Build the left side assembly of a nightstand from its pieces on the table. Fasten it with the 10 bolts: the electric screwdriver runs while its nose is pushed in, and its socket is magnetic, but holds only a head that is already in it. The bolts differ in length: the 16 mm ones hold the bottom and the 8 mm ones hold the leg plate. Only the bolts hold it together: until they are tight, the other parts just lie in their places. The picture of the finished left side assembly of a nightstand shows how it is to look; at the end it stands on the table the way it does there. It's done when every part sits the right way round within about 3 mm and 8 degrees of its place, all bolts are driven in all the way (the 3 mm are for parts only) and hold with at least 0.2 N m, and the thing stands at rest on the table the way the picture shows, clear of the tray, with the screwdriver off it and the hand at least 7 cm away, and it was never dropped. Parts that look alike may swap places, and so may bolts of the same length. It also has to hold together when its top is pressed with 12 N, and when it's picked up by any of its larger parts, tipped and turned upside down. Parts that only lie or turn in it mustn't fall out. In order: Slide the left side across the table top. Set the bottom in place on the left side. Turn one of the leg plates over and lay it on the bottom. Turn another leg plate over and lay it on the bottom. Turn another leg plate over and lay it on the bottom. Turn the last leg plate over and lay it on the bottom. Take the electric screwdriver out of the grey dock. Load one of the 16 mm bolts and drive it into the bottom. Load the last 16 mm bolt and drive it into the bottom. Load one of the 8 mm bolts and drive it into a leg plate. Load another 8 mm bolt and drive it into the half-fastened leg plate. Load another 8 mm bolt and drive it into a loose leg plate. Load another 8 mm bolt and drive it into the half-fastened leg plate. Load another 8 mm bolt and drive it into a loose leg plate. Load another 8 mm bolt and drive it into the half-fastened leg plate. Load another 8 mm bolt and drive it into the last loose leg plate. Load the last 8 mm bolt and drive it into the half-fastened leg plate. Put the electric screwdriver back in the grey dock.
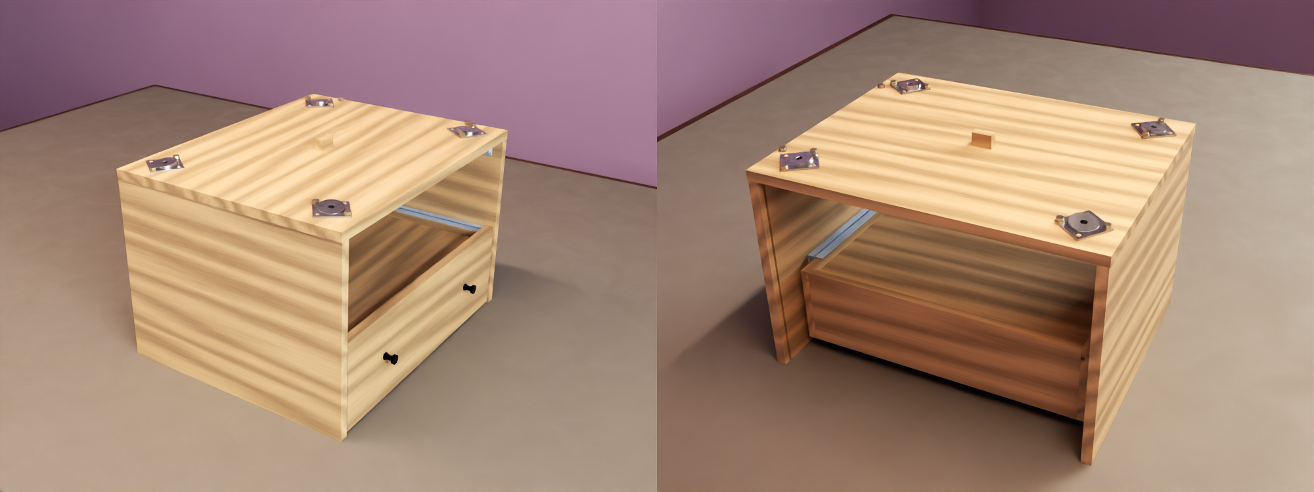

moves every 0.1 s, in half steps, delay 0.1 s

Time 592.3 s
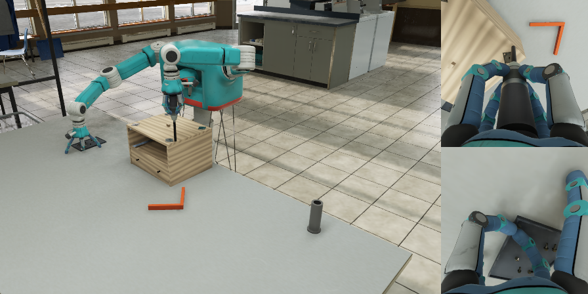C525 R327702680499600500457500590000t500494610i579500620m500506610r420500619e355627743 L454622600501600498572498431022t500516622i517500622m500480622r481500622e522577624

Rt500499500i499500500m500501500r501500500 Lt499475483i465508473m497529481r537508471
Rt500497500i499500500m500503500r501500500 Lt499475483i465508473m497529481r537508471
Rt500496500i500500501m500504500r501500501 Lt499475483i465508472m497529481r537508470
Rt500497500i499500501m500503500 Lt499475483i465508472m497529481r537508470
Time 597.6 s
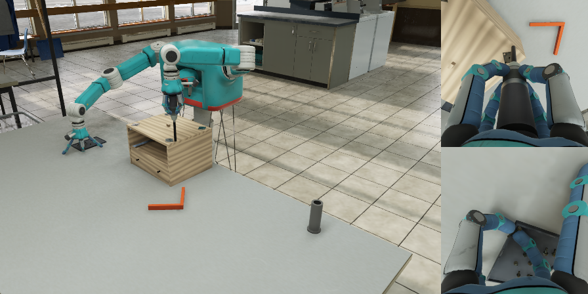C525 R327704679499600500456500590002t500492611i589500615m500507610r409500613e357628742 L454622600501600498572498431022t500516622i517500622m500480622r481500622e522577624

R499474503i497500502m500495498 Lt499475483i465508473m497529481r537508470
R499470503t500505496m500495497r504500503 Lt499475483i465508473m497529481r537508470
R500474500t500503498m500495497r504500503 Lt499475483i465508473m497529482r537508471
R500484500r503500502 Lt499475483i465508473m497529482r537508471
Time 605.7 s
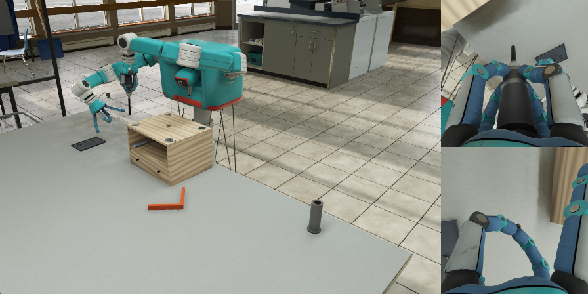C525 R363671694563578492504486401000t500495611i588500615m500505611r418500618e343630770 L393623675489599508454502411022t500516622i517500622m500480622r481500622e466578645

R525498498493518467500 L489520517t499475483i465508473m497529481r537508471
R525500498493518467500 L497508509t499475483i465508473m497529481r537508471
R523500499492518469500 L501500504t499474482i465508473m497529481r537508470
R523500499490518471500e507532533 L501496502t499474482i465508473m497529481r537508471
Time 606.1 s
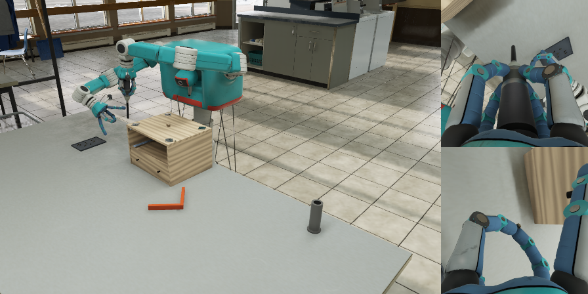C525 R368671693578559478486482403000t500495611i588500615m500505611r418500618e345638775 L390628679489599508450501414022t500516622i517500622m500480622r481500622e463581647

R522500497489520472500 Lt499475482i465508473m497529481r537508471
R522500497488524474500 Lt499475483i465508473m497529481r537508471
R522500497486526475500 Lt499475482i465508473m497529481r537508470
R521500496487526477500e514526543 Lt499474482i465508473m497529481r537508471
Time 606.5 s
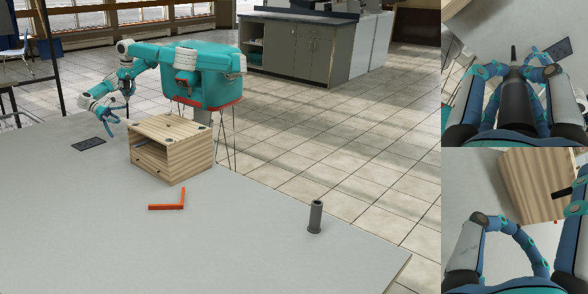C525 R373671692583539462467480408000t500495611i588500615m500505611r418500618e347645782 L390629679488599508450501414022t500516622i517500622m500480622r481500622e463582647

R523500492487528477500e507514541 L501496502500502500500t499474482i465508473m497529481r537508471
R527502487487526480500e509514532 Li465508473m497529481r537508471
R534504483488520482500e514520517 Lt499475483i465508473m497529481r537508471
R538502478491514487500e511516502 Lt499475483i465508473m497529481r537508471
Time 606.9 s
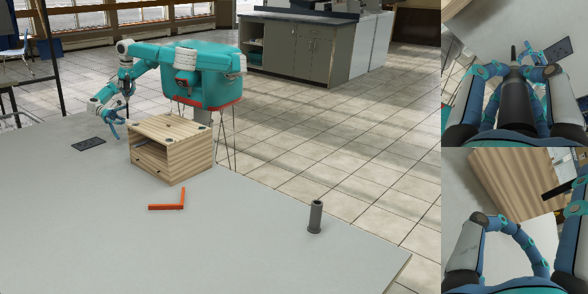C525 R378671689579521442446478419000t500495611i588500615m500505611r418500618e349650791 L390629679489599508449501414022t500516622i517500622m500480622r481500622e463582647

R539500475495510492500m500492493e506508491 Lt499474482i465508473m497529481r537508470
R530500480497506495500t500502499i499500501r503500502 Lt499474482i465508473m497529481r537508471
R520500487i498500501m500491492r504500502e498496489 Li465508473m497529481r537508471
R511498495i497500502r504500502 Lt499475483i465508473m497529481r537508471
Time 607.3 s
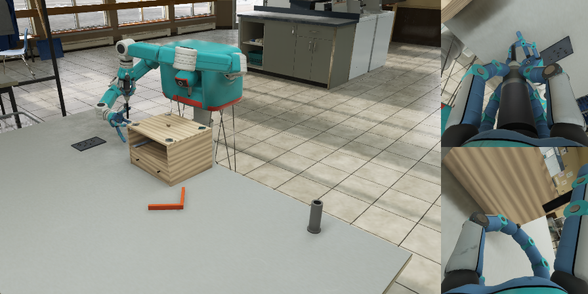C525 R385672684575512435438479424000t500495611i588500615m500505611r418500618e351652790 L390629679489599508449501414022t500516622i517500622m500480622r481500622e463582647

Rr504500502 Lt499475483i465508473m497529481r537508471
Ri496500502r503500502 Lt499475482i465508473m497529481r537508470
R501496502i497500502 Lt499474482i465508473m497529481r537508471
Ri497500502r502500501 Lt499474482i465508473m497529481r537508471
Ri497500502 Li465508473m497529481r537508471
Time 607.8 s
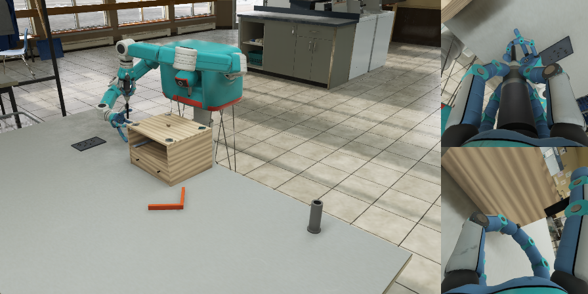C525 R386672683575512435438479424000t500495611i583500619m500505611r423500621e351652789 L390629679489599508449501414022t500516622i517500622m500480622r481500622e463582647

Ri499500501 Lt499475483i465508473m497529481r537508471
Lt499475483i465508473m497529481r537508471
Ri501500499 Li465508473m497529481r537508471
Ri502500498 Lt499474482i465508473m497529481r537508471
Lt499474482i465508473m497529481r537508471
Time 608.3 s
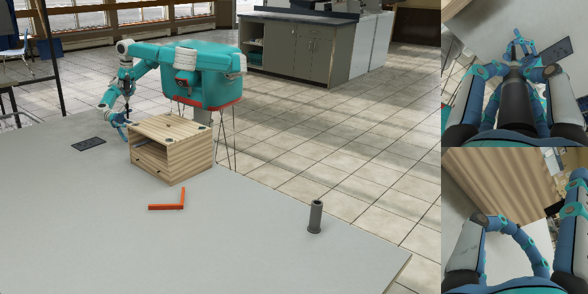C525 R386672683575512435438479424000t500495611i582500619m500505611r425500622e351652789 L390629679489599508449501414022t500516622i517500622m500480622r481500622e463582647

Li465508473m497529481r537508471
Lt499475483i465508473m497529481r537508471
Lt499475483i465508473m497529481r537508471
Li465508473m497529481r537508471
Lt499474482i465508473m497529481r537508471
Lt499474482i465508473m497529481r537508471
Li465508473m497529481r537508471
Lt499475483i465508473m497529481r537508471
Lt499475483i465508473m497529481r537508471
Li465508473m497529481r537508471
Lt499474482i465508473m497529481r537508471
Lt499474482i465508473m497529481r537508471
Li465508473m497529481r537508471
Lt499475483i465508473m497529481r537508471
Lt499475483i465508473m497529481r537508471
Li465508473m497529481r537508471
Lt499474482i465508473m497529481r537508471
Lt499474482i465508473m497529481r537508471
Li465508473m497529481r537508471
Lt499475483i465508473m497529481r537508471
Lt499475483i465508473m497529481r537508471
Li465508473m497529481r537508471
Lt499474482i465508473m497529481r537508471
Lt499474482i465508473m497529481r537508471
Lt499475483i465508473m497529481r537508471
Lt499475483i465508473m497529481r537508471
Li465508473m497529481r537508471
Lt499474482i465508473m497529481r537508471
Lt499474482i465508473m497529481r537508471
Lt499475483i465508473m497529481r537508471
R501492502 Lt499475483i465508473m497529481r537508471
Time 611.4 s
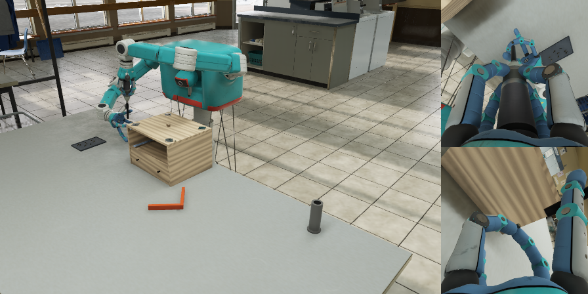C525 R386672683575512435438479424000t500495611i580500621m500505611r425500622e351652789 L390629679489599508449501414022t500516622i517500622m500480622r481500622e463582647

R503484501 Li465508473m497529481r537508471
R504474499e484478498 Lt499474482i465508473m497529481r537508471
R504466499e477466498 Lt499474482i465508473m497529481r537508471
R503468501 Lt499475483i465508473m497529481r537508471
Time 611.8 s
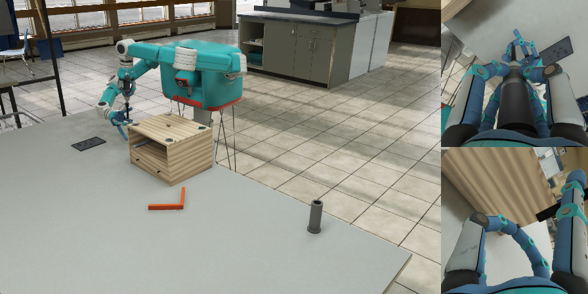C525 R387669683575512435438479424000t500495611i580500621m500505611r425500622e349649789 L390629679489599508449501414022t500516622i517500622m500480622r481500622e463582647

R503476501e487476499 Lt499475483i465508473m497529481r537508471
R501486502 Li465508473m497529481r537508471
R501490502 Lt499474482i465508473m497529480r537508470
Lt499474482i465508473m497529480r537508470
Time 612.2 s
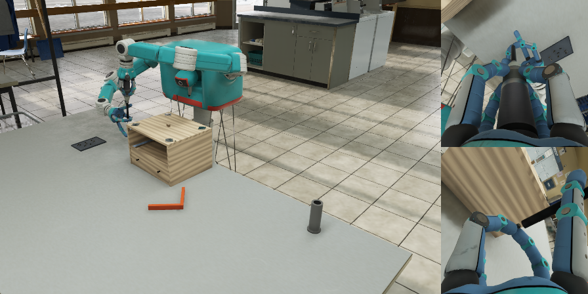C525 R387665683575512435438479424000t500495611i580500621m500505611r425500622e346644788 L390629679489599508449501414022t500516622i517500622m500480622r481500622e463582647

Lt499475483i465508473m497529481r537508471
Lt499475483i465508473m497529481r537508471
Lt499475483i465508473m497529481r537508471
Li465508473m497529481r537508471
Lt499474482i465508473m497529480r537508470
Lt499474482i465508473m497529480r537508470
Lt499475483i465508473m497529481r537508471
Lt499475483i465508473m497529481r537508471
R501494502 Lt499475483i465508473m497529481r537508471
R500492500e493490497 Li465508473m497529481r537508471
R500490500 Lt499474482i465508473m497529480r537508470
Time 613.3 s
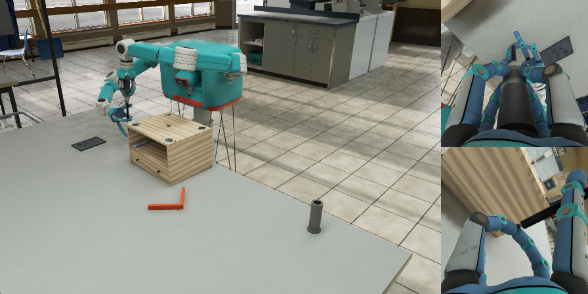C525 R387665683575512435438479424000t500495611i580500620m500505611r425500622e346644789 L390629679489599508449501414022t500516622i517500622m500480622r481500622e463582647

R500490500e492486495 Lt499474482i465508473m497529480r537508470
Lt499475483i465508473m497529481r537508471
R502492499e494488494 Lt499475483i465508473m497529481r537508471
Li465508473m497529481r537508471
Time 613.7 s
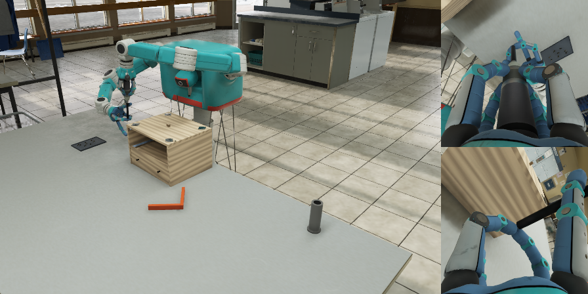C525 R387664682575512435438479424000t500495611i580500620m500505611r425500622e344641788 L390629679489599508449501414022t500516622i517500622m500480622r481500622e463582647

R500492500e493488497 Lt499475483i465508473m497529481r537508471
Lt499475483i465508473m497529481r537508471
Lt499475483i465508473m497529481r537508471
L504496502500496500500t499475483i465508473m497529481r537508471
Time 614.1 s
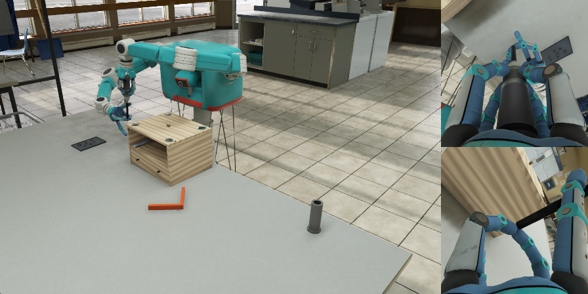C525 R387664682575512435438479424000t500494611i580500620m500505611r425500622e343639787 L390628679488599508449501414022t500516622i517500622m500480622r481500622e463582647

L504496502500492500500t499475483i465508473m497529481r537508471
R501496502 L501496502503478498500t499475483i465508473m497529480r537508471
L501498502506452494500t499475482i465508473m497529480r537508471
L502496503507432493500t499475483i465508473m497529481r537508471
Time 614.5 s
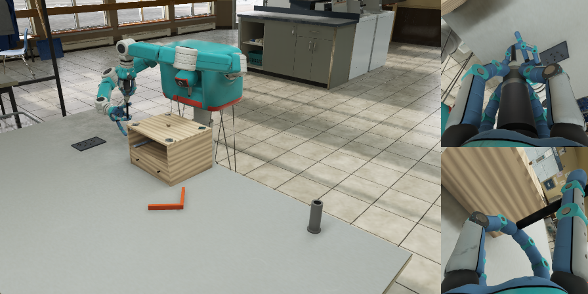C525 R387663682575512435438479424000t500494611i580500620m500505611r425500622e343639787 L390628679488599508457502410022t500516622i517500622m500480622r481500622e463582647

L502496503507424493500t499475483i465508473m497529481r537508472
Rm500492493 L504496502507424493500t499475483i465508473m497529480r537508471
Rt500502500i506500496m500493494r497500499 L504496502507422493500i465508473m497529481r537508471
Rr495500498 L502494503507422493500t499475482i465508473m497529480r537508471
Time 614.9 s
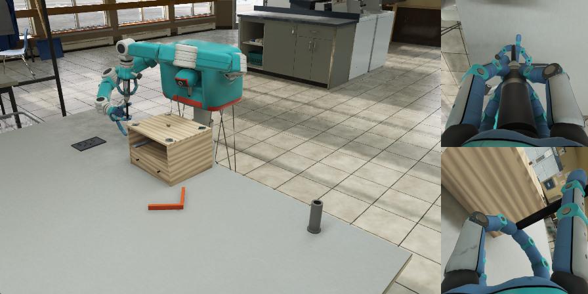C525 R387664682575512435438479424000t500494611i581500620m500505611r425500622e343639787 L390629679489599507517509402022t500516622i517500622m500480622r481500622e463579648

Ri507500496r495500497 L502494503507424493500t499474482i465508473m497529480r537508471
Rr496500498 L502494503507434493500t499474482i465508473m497529480r537508471
Rt500502499m500492493r498500499 L501494502506450494500t499475483i465508473m497529481r537508471
R503494501t500505496i501500499m500495497r501500501 L501494502504466495500i465508473m497529481r537508472
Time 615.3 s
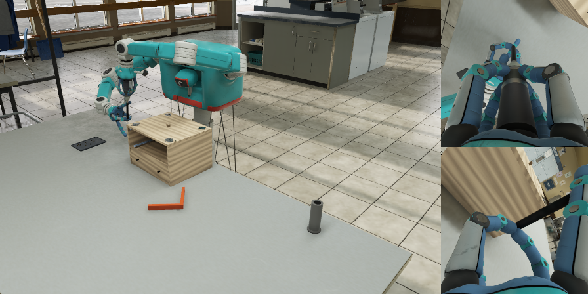C525 R387663682575512435438479424000t500494612i586500617m500503610r419500619e343639787 L391629679491599507564511424022t500516622i517500622m500480622r481500622e463577649

Ri498500501r503500501 L502494503t499475483i465508473m497529481r537508472
Ri496500502r503500501 Lt499475483i465508473m497529481r537508472
Rt500505496i495500503m500494496r503500501 Lt499475483i466508473m497529480r537508471
Ri495500503m500495496r502500501 L501496502501500502500t499475483i465508473m497529481r538508470
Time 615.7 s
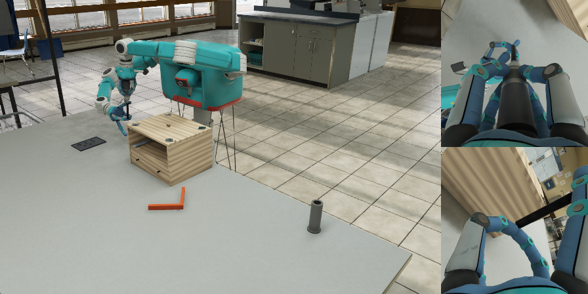C525 R387663682575512435438479424000t500496610i584500618m500503610r422500620e343639787 L391628680492599507572511431022t500516622i517500622m500480622r481500622e463576650

Ri495500503m500494496r502500501 Lt499475483i465508473m497529480r538508470
Lt499475483i465508473m497529480r537508470
Lt499475483i465508473m497529480r537508470
Lt499475483i465508473m497529480r537508470
Rt500503498m500496497 Lt499475483i465508473m497529480r537508470
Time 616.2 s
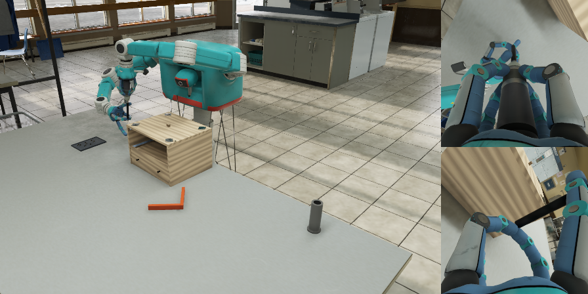C525 R387663682575512435438479424000t500496610i579500621m500503610r424500621e343639787 L391628680491599507572511432022t500516622i517500622m500480622r481500622e463576649

Rt500502499i501500499m500497498r498500499 Lt499475483i465508473m497529480r537508470
Ri502500498r496500498 Lt499475483i465508473m497529480r537508470
Ri504500497m500498499r494500497 Lt499475483i465508473m497529480r537508470
R501500502t500501499i506500497r493500496 Lt499475483i465508473m497529480r537508470
R501504502i506500497m500499499r493500496 Lt499475483i465508473m497529480r537508470
R499514503t500501500i506500497m500499500r493500496 Lt499475483i465508473m497529481r537508471
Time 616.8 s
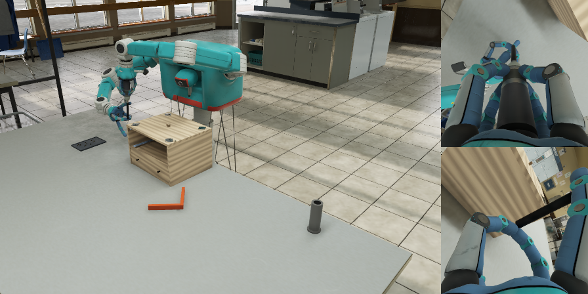C525 R387664682575512435438479424000t500496611i584500618m500503610r417500618e343639787 L391629680491599507572511431022t500516622i517500622m500480622r481500622e463576649

R499526506i505500497r494500496 Lt499475483i465508473m497529481r537508471
R501496502i504500497r496500497 L501496502500500500500t499475483i465508473m497529480r537508470
Ri505500496r497500498 Lt499475483i465508473m497529481r538508470
Lt499475483i465508473m497529481r537508471
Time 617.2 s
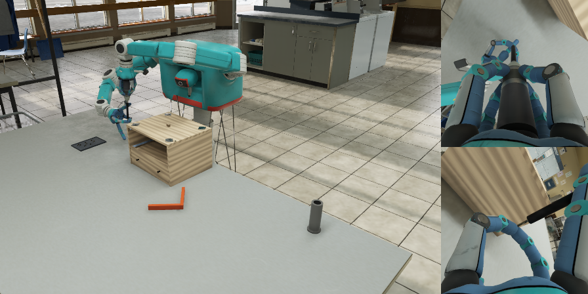C525 R386667683575512435438479424000t500496611i589500614m500503611r411500614e344641787 L390628680491599507572511431022t500516622i517500622m500480622r481500622e463577650

Rr498500499 Lt499475483i465508473m497529481r537508471
Lt499475483i465508473m497529481r538508470
Lt499476484i465508473m497529481r538508470
Rr498500499 Lt499475483i465508473m497529480r537508470
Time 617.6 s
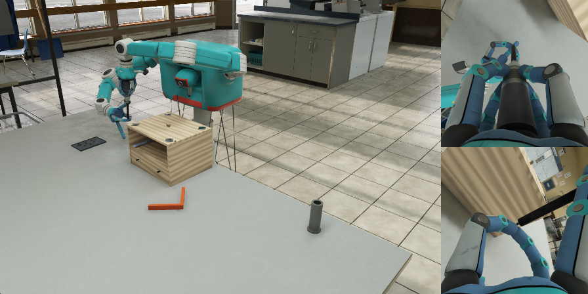C525 R386665682575512435438479424000t500496611i592500612m500504611r408500612e344640787 L391629680492599507572511431022t500516622i517500622m500480622r481500622e463577650

R501500502 Lt499475483i465508473m497529481r537508471
R501510502 Lt499475483i465508473m497529481r537508471
R502520503 Lt499475483i465508473m497529481r537508471
R501522504 Lt499475483i465508473m497529481r538508470
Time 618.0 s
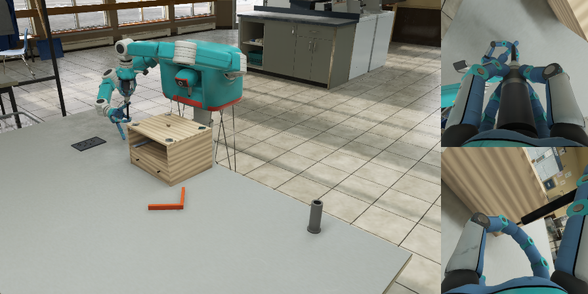C525 R386667682575512435438479424000t500496611i592500612m500504611r408500612e344640787 L391629680492599507572511431022t500516622i517500622m500480622r481500622e462577650

R501522504 Lt499475483i465508473m497529481r538508470
R502512503 Lt499474482i465508473m497529480r537508470
Lt499474482i465508473m497529480r537508471
Lt499475483i465508473m497529481r537508471
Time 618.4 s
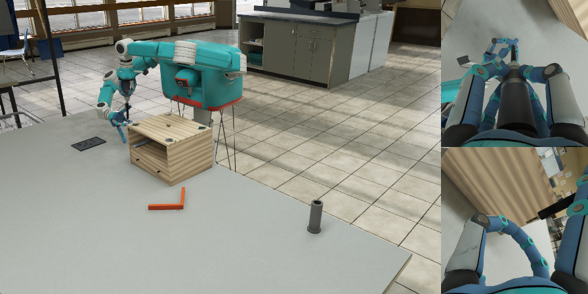C525 R386671683575512435438479424000t500496611i592500612m500504611r408500612e345643787 L390629680491599507572511431022t500516622i517500622m500480622r481500622e463577650

Lt499475483i465508473m497529480r537508470
Li465508473m497529480r538508470
Lt499475482i465508473m496529480r537508470
Li465508473m496529481r537508471
Lt499475483i465508473m496529481r537508471
Li465508473m496529480r537508470
Li465508473m496529480r538508470
Lt499475482i465508473m496529480r537508470
Lt499475483i465508473m496529481r537508471
Lt499475483i465508473m496529481r537508471
Li465508473m496529480r537508470
Lt499475482i465508473m496529480r538508470
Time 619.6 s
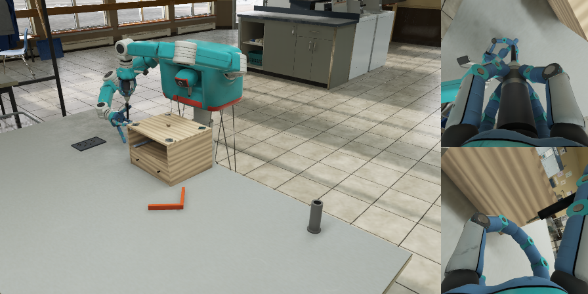C525 R386671683575512435438479424000t500496611i592500612m500504611r408500612e345643787 L390629680491599507572511431022t500516622i517500622m500480622r481500622e463577649

Lt499475482i465508473m496529480r537508470
Lt499475483i465508473m496529481r537508471
Lt499475483i465508473m496529481r537508471
Lt499475483i465508473m496529480r537508470
Li465508473m496529480r538508470
Li465508473m496529480r537508470
Lt499475483i465508473m496529481r537508471
Lt499475483i465508473m496529481r537508471
Li465508473m496529480r537508470
Lt499475482i465508473m496529480r538508470
Li465508473m496529480r537508470
Lt499475483i465508473m496529481r537508471
Lt499475483i465508473m496529481r537508471
Lt499475483i465508473m496529480r537508470
Li465508473m496529480r538508470
Li465508473m496529480r537508470
Lt499475483i465508473m496529481r537508471
Lt499475483i465508473m496529481r537508471
Li465508473m496529480r537508470
Li465508473m496529480r538508470
Li465508473m496529480r537508470
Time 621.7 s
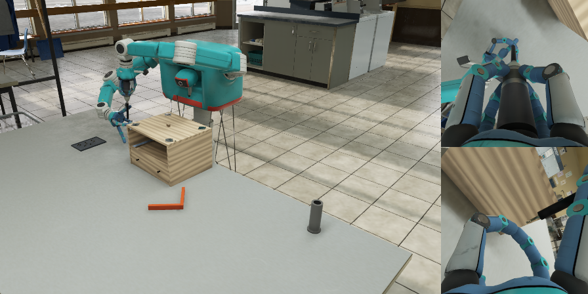C525 R386671683575512435438479424000t500496611i592500612m500504611r408500612e345643787 L390629680491599507572511431022t500516622i517500622m500480622r481500622e463577649

Lt499475483i465508473m496529481r537508471
Lt499475483i465508473m496529481r537508471
Li465508473m496529480r537508470
Li465508473m496529480r538508470
Li465508473m496529480r537508470
Lt499475483i465508473m496529481r537508471
Lt499475483i465508473m496529481r537508471
R498494504 Li465508473m496529480r537508470
R492492510 Li465508473m496529480r538508470
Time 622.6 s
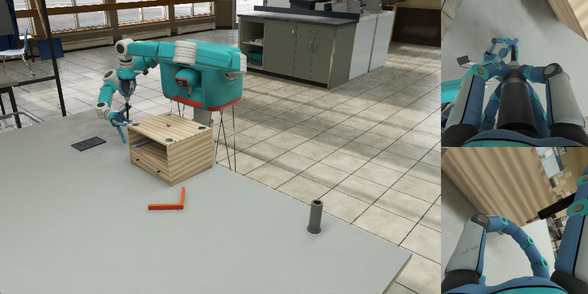C525 R386671683575512435438479424000t500496611i592500612m500504611r408500612e345643787 L390629680491599507572511431022t500516622i517500622m500480622r481500622e463577649

R480486518498500501500t500501499i502500498m500499499r498500498 L503494501i465508473m496529480r537508470
R470480527498500504500t500498500i503500497m500503500r497500497 L503492501t499475483i465508473m496529481r537508471
R458478535492498513500t500494500m500506500 L509486499t499475483i465508473m496529481r537508471
R454476540481494526500t500494500m500507500r498500498 L516478495i465508473m496529480r537508470
